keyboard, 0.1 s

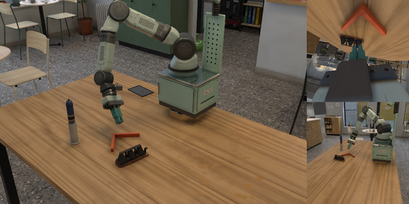R -171 774 1357, 35 71 -61, 61 32 72, 6. Camera 883, -1 45 89, 100 1 0

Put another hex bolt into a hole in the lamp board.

> d10 f4 s21 i1 e2 l3 x6
